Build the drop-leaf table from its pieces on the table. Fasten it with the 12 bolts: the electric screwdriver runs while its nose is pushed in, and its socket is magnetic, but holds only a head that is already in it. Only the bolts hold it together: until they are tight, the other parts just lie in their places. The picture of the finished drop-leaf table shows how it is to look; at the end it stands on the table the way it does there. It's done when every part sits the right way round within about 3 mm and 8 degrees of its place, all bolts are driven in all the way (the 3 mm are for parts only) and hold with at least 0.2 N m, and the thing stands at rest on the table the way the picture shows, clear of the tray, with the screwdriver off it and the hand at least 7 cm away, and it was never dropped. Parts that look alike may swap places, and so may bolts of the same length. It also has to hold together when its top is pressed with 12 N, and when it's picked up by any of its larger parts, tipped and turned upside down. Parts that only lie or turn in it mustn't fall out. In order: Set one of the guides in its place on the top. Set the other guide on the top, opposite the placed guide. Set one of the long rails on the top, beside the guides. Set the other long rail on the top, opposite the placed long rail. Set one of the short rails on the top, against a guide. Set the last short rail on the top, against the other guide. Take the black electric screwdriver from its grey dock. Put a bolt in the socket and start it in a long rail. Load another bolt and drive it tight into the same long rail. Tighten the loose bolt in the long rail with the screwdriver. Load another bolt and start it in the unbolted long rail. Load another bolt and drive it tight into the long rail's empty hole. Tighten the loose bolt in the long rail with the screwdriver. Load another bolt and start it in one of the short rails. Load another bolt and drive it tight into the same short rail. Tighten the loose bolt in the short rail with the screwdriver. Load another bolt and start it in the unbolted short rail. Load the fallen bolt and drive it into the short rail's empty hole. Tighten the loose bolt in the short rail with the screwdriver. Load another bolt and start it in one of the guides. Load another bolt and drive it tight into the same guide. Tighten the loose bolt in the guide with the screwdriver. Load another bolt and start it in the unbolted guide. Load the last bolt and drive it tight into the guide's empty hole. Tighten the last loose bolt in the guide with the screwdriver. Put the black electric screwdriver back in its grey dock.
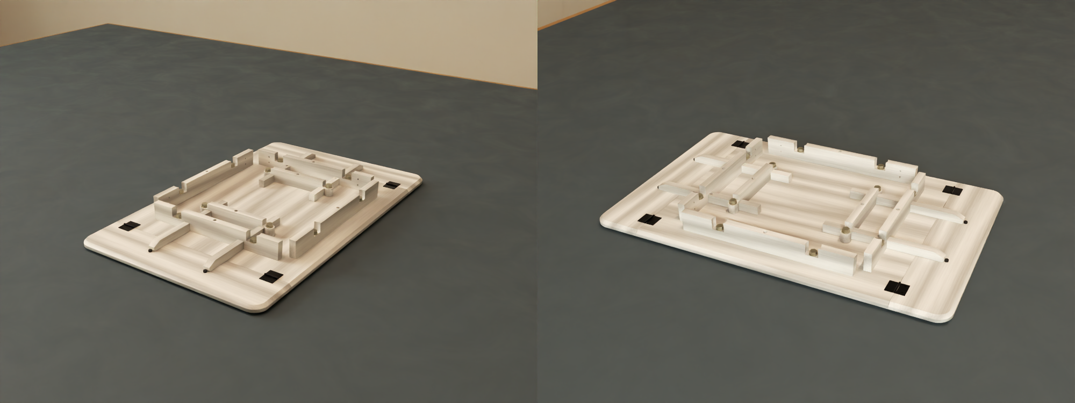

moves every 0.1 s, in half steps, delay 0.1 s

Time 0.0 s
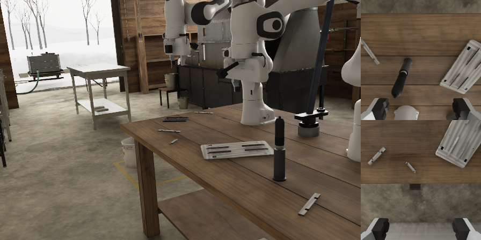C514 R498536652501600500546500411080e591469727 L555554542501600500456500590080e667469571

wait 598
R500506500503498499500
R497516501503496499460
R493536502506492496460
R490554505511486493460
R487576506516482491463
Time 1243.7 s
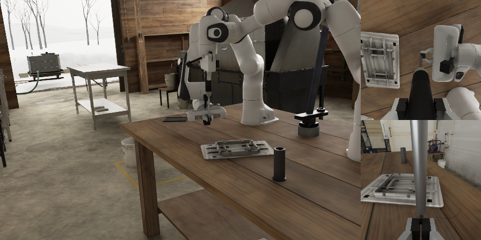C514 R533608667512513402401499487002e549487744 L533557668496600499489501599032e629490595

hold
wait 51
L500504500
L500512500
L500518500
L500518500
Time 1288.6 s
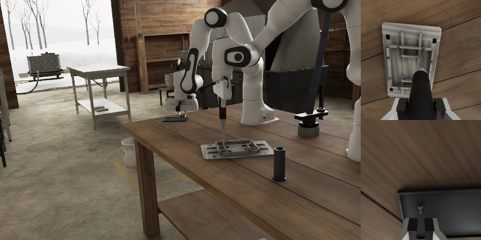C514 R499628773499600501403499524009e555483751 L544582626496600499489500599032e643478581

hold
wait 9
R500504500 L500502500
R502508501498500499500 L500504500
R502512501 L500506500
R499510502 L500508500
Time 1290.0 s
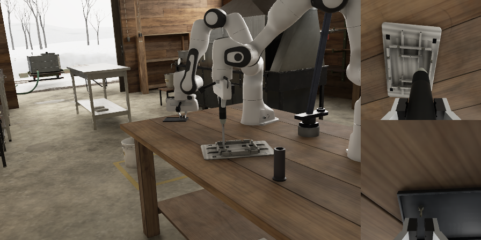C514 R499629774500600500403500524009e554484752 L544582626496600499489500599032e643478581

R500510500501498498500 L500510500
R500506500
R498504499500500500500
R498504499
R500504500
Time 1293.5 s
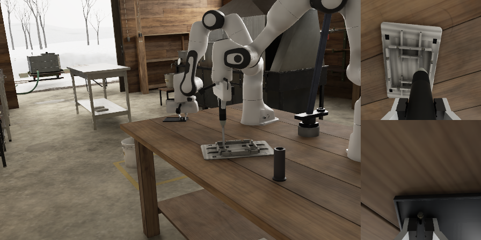C514 R499632774500600500403500524009e552486753 L544584626497600499489500599032e642478581

hold
L500508500
hold
hold
L502508501
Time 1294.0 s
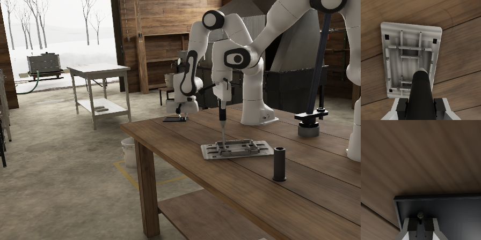C514 R499632774500600500403500524009e552486753 L544584626497600499489500599032e641478581

hold
hold
hold
hold
L501504498
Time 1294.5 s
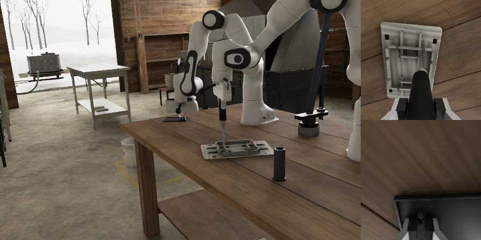C514 R499632774500600500403500524009e552486753 L544584626496600499489501599032e642478581

L501500498
L503498499
L502498501
hold
hold
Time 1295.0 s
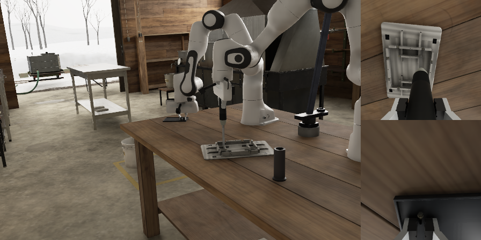C514 R499632774500600500403500524009e552486753 L544584626496600499489500599032e642478581

hold
L500500500
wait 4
L500500500500498500500
L500500500500496500500
L500498500500494500500
L502496501500494500500
L502494501
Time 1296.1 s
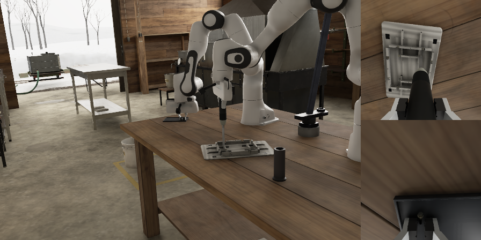C514 R499632774500600500403500524009e552486753 L544584626496600499487500599032e642478581

L500490500500498500500
L500486500
L500486500
L500488500
L498492499
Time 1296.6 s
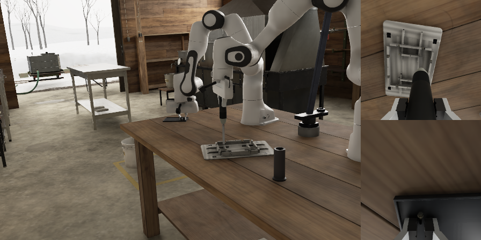C514 R499632774500600500403500524009e552486753 L544582626496600499485500599032e643477581

hold
L500498500
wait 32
R500500500500500500491
hold
hold
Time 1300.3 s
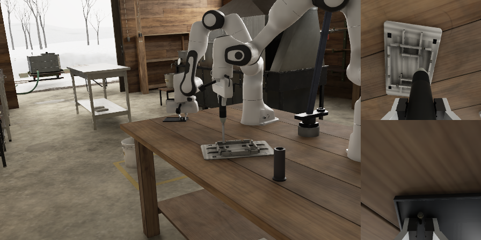C514 R499632774500600500403500524009e552486753 L544581626496600499485500599032e644477581

hold
hold
hold
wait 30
R500496500 L500496500
R500492500 L500492500
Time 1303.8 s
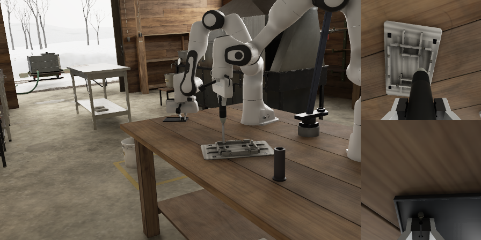C514 R499632774500600500403500524002e552486753 L544581626496600499485500599032e644477581

R500482500 L500488494
R500474500 L502486484
R497466501 L501486468500502500500
R500466500 L502488454
R500470500 L502496443498504499500
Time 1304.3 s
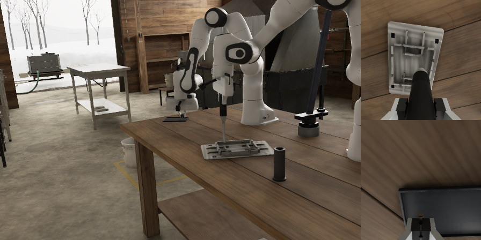C514 R499627774500600500403500524002e556483751 L544578623496600499485500599032e646476581

R502480501 L503504441
R502490501 L502508449500502500500
R500496500 L503508463500502500500
L502506477
L502504490
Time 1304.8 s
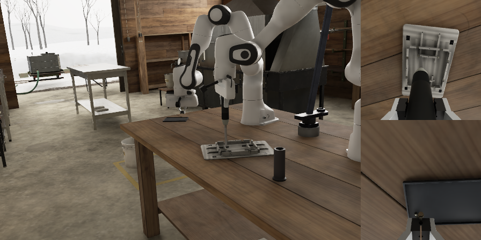C514 R499622774500600500403500524002e560480749 L545579609496600499488500599032e649475578

L499502497
hold
L500500500
hold
hold
L500498500500502500500
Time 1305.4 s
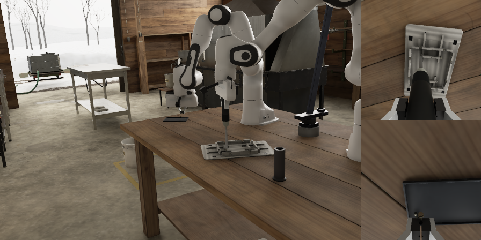C514 R499622774500600500403500524002e560480749 L545580608496600499488501599032e649475578

hold
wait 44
L499500502
L497502501
hold
hold
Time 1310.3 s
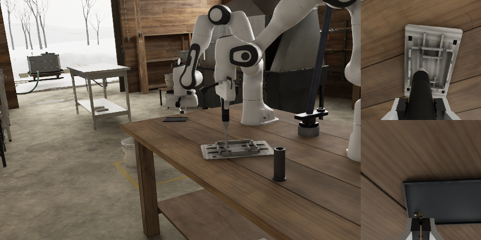C514 R499622774500600500403500524002e560480749 L545581608496600499489501599032e648475578

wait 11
L500500500
L500506500
L500508500
L500506500
L500506500
L502508501
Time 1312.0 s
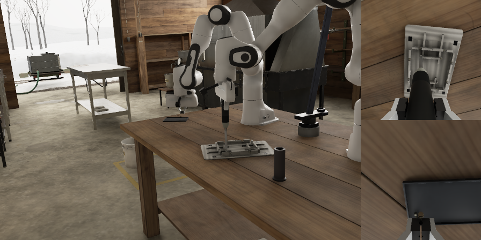C514 R499622774500600500403500524002e560480749 L545582608496600499489501599032e648475578

L502510501
hold
hold
hold
L501504498
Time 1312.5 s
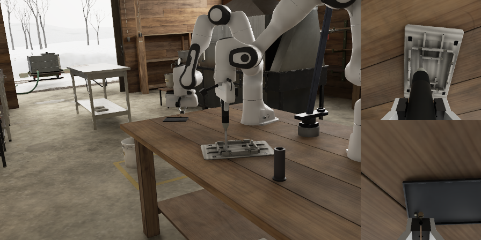C514 R499622774500600500403500524002e560480749 L545583608496600498489501599032e647475578

L501500498
L500498500
hold
hold
hold
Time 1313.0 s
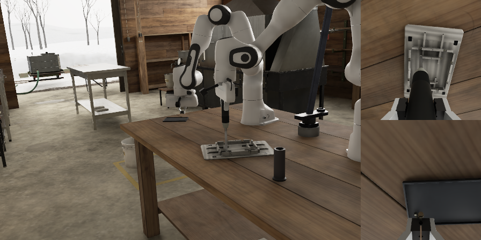C514 R499622774500600500403500524002e560480749 L545582608496600498489501599032e647475578

hold
hold
hold
hold
hold
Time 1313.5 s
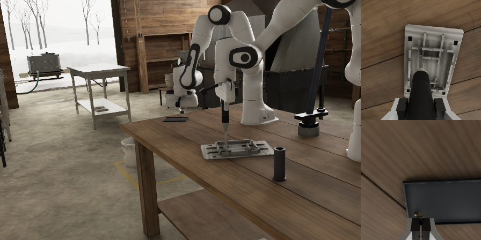C514 R499622774500600500403500524002e560480749 L545582608496600498489501599032e647475578

L500502500
L500504500
L500508500
L502510501
hold
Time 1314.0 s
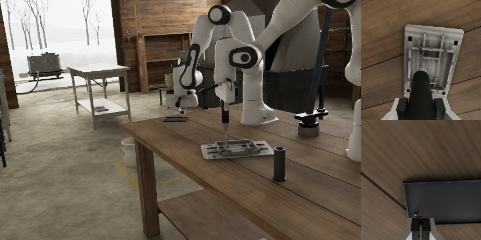C514 R499622774500600500403500524002e560480749 L545583608496600498489501599032e647475578

L500508500
hold
hold
hold
L502508501
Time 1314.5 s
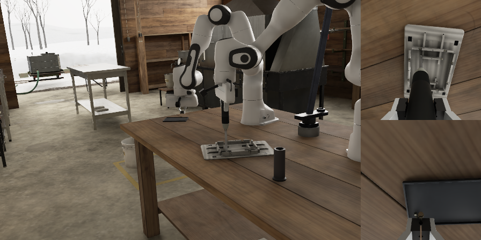C514 R499622774500600500403500524002e560480749 L545583608496600498489501599032e647475578

hold
hold
hold
hold
hold
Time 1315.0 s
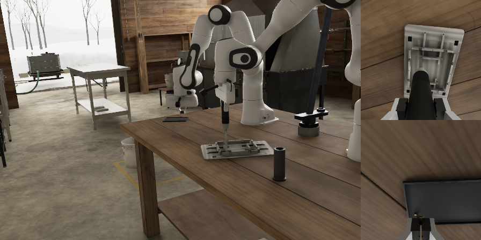C514 R499622774500600500403500524002e560480749 L545583608496600498489501599032e647475578

hold
L500508500
hold
hold
hold
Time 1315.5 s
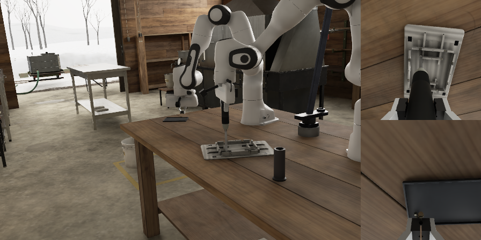C514 R499622774500600500403500524002e560480749 L545583608496600498489501599032e647476578

hold
hold
L502508501
hold
hold
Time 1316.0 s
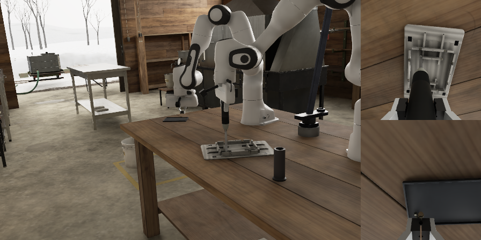C514 R499622774500600500403500524002e560480749 L545584608496600498489501599032e647476578

hold
hold
hold
L501508498
hold
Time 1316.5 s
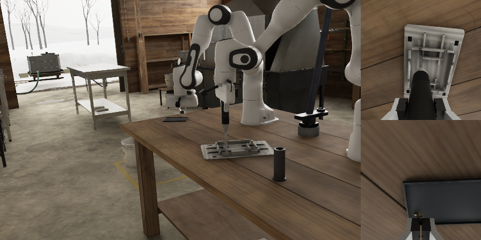C514 R499622774500600500403500524002e560480749 L545584608496600498489501599032e647476578

hold
L502508501
hold
hold
hold
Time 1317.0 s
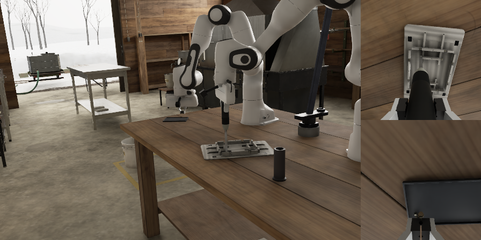C514 R499622774500600500403500524002e560480749 L545584608496600498489501599032e646476578

hold
hold
L500508500
hold
L502508501
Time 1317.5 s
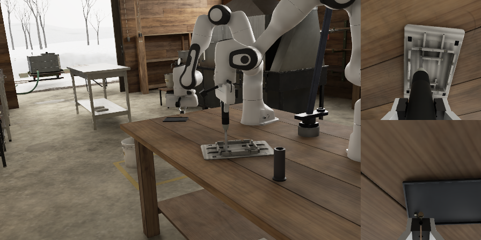C514 R499622774500600500403500524002e560480749 L545584608496600498489501599032e646476578

hold
hold
L500508500
hold
hold
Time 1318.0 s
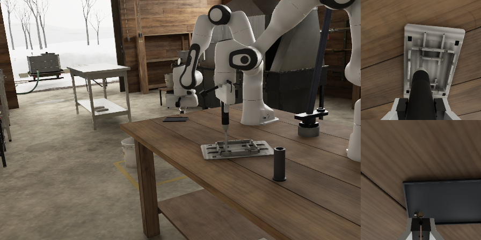C514 R499622774500600500403500524002e560480749 L545584608496600498489501599032e646476578

hold
L502508501
hold
hold
hold
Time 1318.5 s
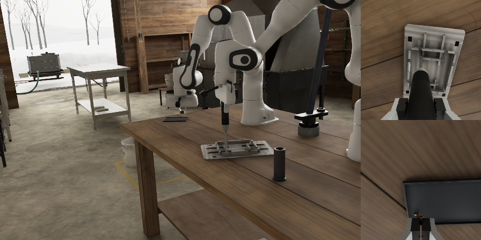C514 R499622774500600500403500524002e560480749 L545584608496600498489501599032e646476578

hold
hold
L500504500
L502500501
L502496501
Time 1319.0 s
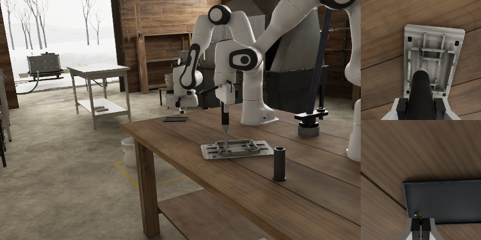C514 R499622774500600500403500524002e560480749 L545584608496600498489501599032e646476578

hold
hold
hold
hold
hold
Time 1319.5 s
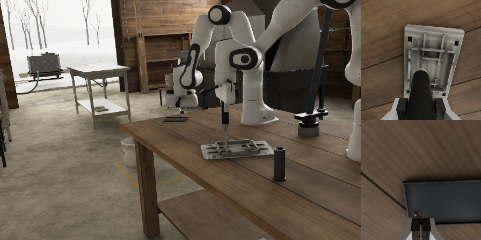C514 R499622774500600500403500524002e560480749 L545584608496600498489501599032e647475578

hold
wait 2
L500500500
L500500500500498500500
L500500500500496500500
L500498500500494500500
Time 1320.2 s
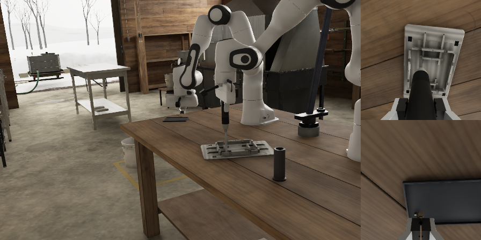C514 R499622774500600500403500524002e560480749 L545584608495600498488501599032e647475578

L500496500502494501500
L500494500500496500500
L500490500501498498500
L498486499501498498500
L500486500
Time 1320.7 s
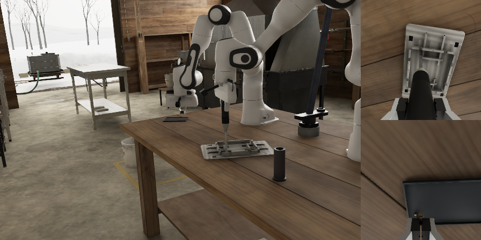C514 R499622774500600500403500524002e560480749 L545583608496600498484501599032e647475578

L500488500
L500490500
hold
hold
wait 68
R501498496498500499500 L499496502
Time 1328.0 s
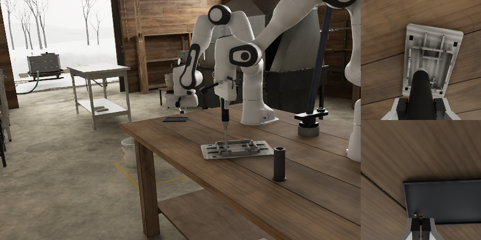C514 R499622774500600500403500524002e560480749 L545581608496600498484501599032e648475578

R506496485494498500500 L499492502
R510494467485496499500 L499484508
R519492443477494498500 L495476519
R527490422467492496500 L492468538
R532488407461490496500 L489464558500502500500
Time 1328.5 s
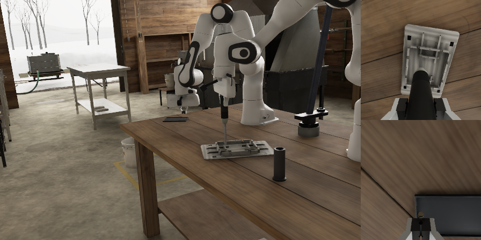C514 R502621765501599487402504520002e563478750 L544577611496600498484501599032e649475579

R533486399456488497500 L486462574
R535486394454488498500 L484462584499504502500
R535484394454490498500 L483462587
R534484395454490498500 L481460591502502501500
R534484395453490500500e503498503 L481460591502502501500
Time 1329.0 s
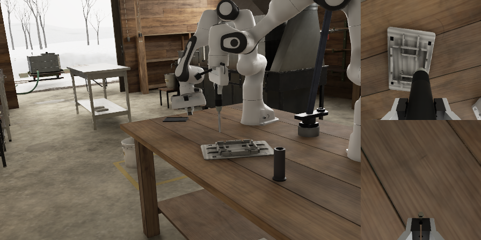C514 R511617738506587451401511507002e569475747 L540567632496600498486502599032e645476582

R534484395453490500500 L479460590501504503500
R534484395452492502500 L481460591
R536484396452492502500 L480460589502502501500
R536482396452494502500 L481462587502502501500
R534482397452494502500 L484472577
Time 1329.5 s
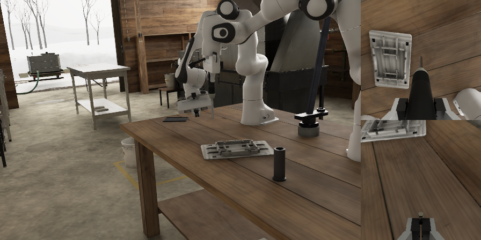C514 R520612710510560421401509495002e568475747 L535557656495600499488501599032e637482589

R536482398452494503500 L487486563502502501500
R537482401454496504500e457530531 L491502541
R536482402456496505500 L494510523499502502500
R530486407463498503500 L498512510
R526492414470498502500 L501508503
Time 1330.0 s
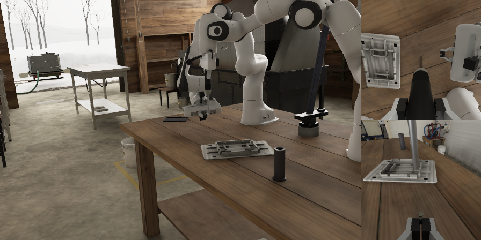C514 R529608683512525404401501488002e558481752 L532556668494600499489501599032e630489595

R520498429480498501500 L501504498
R512502445489500500500
R507504464
R503504480
R501502492 L499498502
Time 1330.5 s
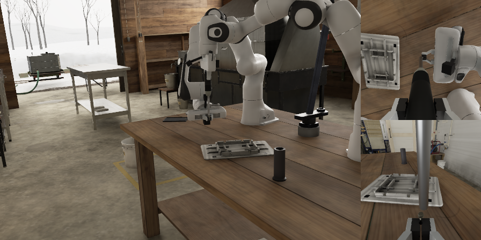C514 R533607668512512401401499488002e548489754 L532557668494600499489501599032e630489595

hold
hold
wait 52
L502498501
L504502501
L506506502
